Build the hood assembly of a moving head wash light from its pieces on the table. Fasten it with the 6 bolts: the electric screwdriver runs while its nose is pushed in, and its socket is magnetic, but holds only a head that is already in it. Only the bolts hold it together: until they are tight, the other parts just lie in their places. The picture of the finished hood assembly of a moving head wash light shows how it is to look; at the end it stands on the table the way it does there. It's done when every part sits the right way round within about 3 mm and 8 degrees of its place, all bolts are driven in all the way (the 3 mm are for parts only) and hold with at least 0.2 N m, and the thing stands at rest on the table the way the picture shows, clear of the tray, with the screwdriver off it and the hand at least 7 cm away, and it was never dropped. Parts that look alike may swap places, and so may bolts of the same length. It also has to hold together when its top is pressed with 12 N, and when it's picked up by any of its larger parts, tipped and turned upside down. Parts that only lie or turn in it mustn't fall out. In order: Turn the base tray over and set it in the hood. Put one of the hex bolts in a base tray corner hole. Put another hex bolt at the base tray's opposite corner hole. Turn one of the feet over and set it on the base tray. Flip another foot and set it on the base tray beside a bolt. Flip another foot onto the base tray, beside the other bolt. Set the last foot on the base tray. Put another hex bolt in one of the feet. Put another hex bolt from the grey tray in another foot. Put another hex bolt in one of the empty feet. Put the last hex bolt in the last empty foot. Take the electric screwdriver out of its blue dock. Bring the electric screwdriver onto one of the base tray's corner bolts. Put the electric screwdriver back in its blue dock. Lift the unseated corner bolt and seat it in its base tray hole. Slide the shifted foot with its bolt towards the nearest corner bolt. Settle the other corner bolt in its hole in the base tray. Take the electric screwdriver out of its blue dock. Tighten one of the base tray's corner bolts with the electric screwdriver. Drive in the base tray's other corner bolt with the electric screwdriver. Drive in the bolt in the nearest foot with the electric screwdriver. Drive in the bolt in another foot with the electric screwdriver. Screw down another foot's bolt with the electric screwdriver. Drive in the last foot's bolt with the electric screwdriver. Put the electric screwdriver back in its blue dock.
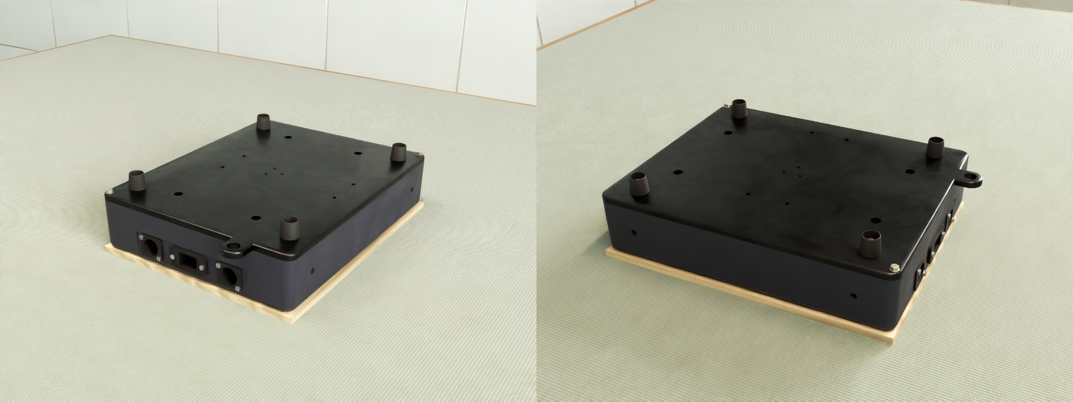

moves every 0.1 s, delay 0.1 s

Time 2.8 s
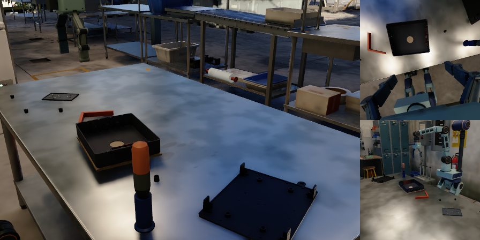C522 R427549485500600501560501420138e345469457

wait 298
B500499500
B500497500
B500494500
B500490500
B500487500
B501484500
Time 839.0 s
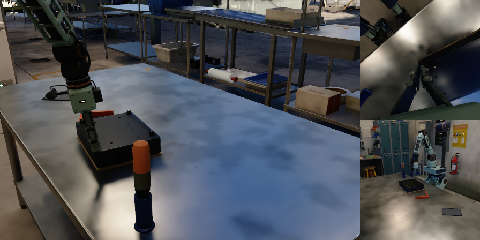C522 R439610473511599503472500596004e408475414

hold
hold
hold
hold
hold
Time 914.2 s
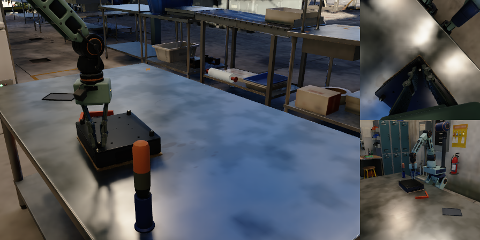C522 R440609479502600499400502491014e394478436

hold
hold
R500500500500500500515
R500500500500500500513
hold
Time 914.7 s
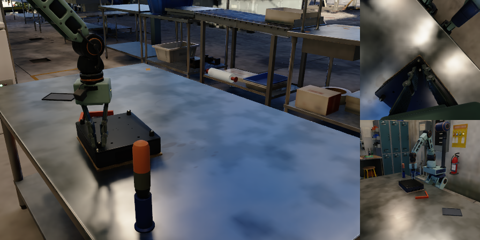C522 R440609479502600499400502491020e394478436

hold
hold
R500499500
R500497500
R500493500
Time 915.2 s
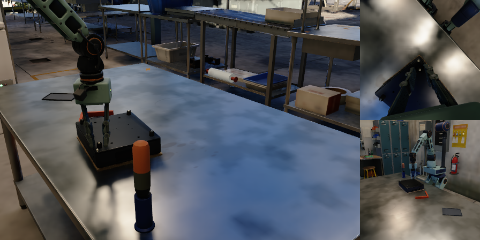C522 R440609479502600499400502491027e394478436

R501489501
R501486501
R500485500
R500487500
R500490500
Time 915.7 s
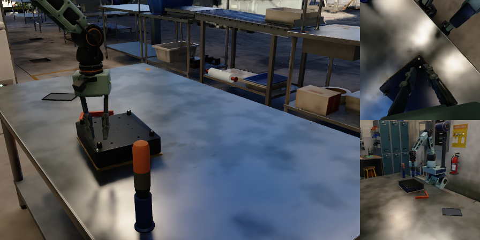C522 R440603479502600499400502491027e392476433

R500494501
hold
hold
hold
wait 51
B500504500
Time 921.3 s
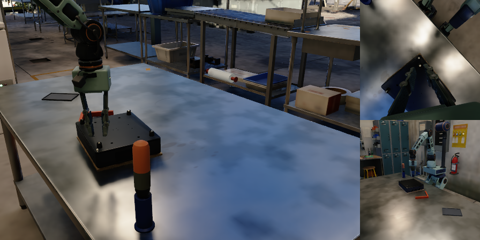C522 R440600480502600499400502491027e391475432

B500511500
B500518500
B500524500
B500529500
B500531500
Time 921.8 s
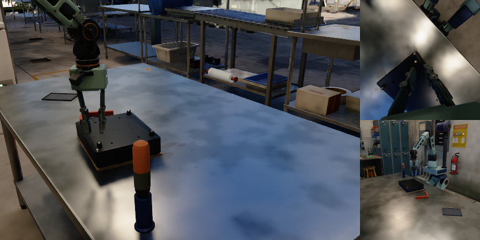C522 R437600484502600499400502491027e387475437

B500532500
B500532500
B500529500
B500523500
R501500499 B500517500
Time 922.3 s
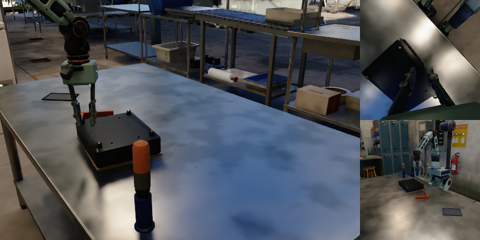C522 R425600499502600499400502491027e377475451

B500510500
hold
hold
hold
hold
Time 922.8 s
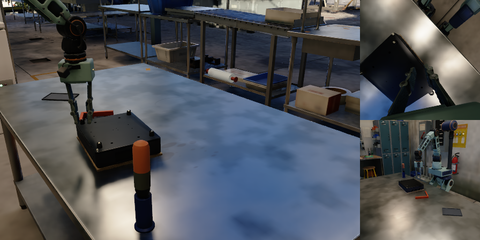C522 R423600503502600499400502491027e374475455

hold
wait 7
R500500500500499500503
R501499502500496500500
R503499505500492500495
R505498509500486500500
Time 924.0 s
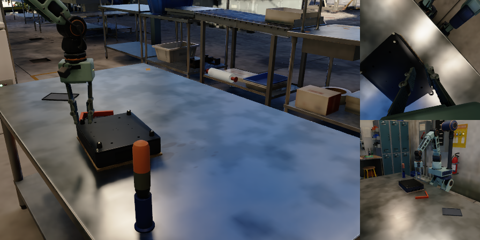C522 R423600503502600499401502488031e374475455

R508497512500481500500
R511496514500476500500
R511496516500472500500
R511497517500471500500
R511498518500471500500
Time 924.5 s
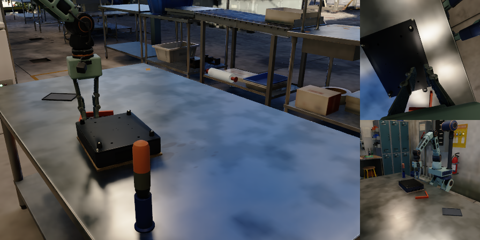C522 R427599510502600499413501451026e378478459

R511499518500471500500
R511499518501470500500
R511499518501470500500
R512498517500471500500
R512498517500471500500
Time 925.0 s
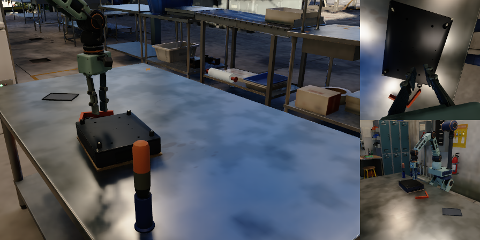C522 R433598520501600500452501412026e385482463

R511499518500471500500
R511499518501471500500
R511498518501471500500
R511499517500471499500
R511501517500471499500
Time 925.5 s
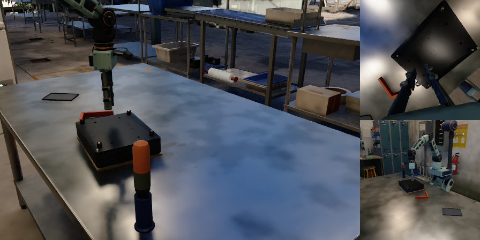C522 R440597529500600501506501400026e392488468

R511501518501471500500
R511502517501471500500
R511502517500471500500
R510502518500471500500
R511502518500471500500
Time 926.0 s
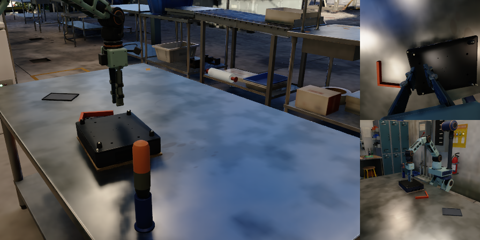C522 R445597538500600501553501415026e400495472

R511503517501472500500
R510504516501473499500
R509506514500475499500
R507507511500480500500
R506507508500486500500
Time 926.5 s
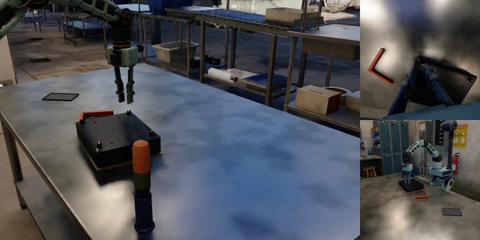C522 R451599548500600500591501458026e406505477

R503506505501493500500
R501505502501497500500
hold
R500501500
hold
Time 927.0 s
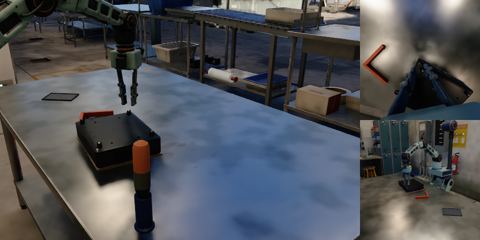C522 R453602550499600501596501472026e409509479

hold
hold
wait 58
R500500500500500500488
R500502501
R500503502
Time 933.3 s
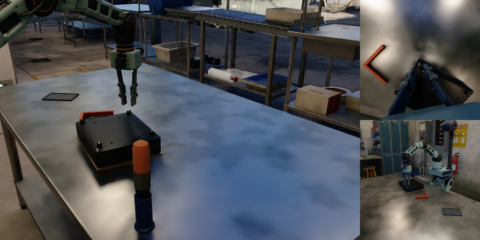C522 R453602550499600501596501472026e408508479

R501506504
R501507505
R501508506
R501508505500499499500
R501507504
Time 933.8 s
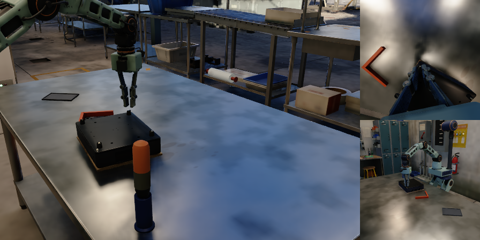C522 R453605553499600501596501472014e409512481

R501506502500500500500
R501505501
R500504500
R500503500
R500503500
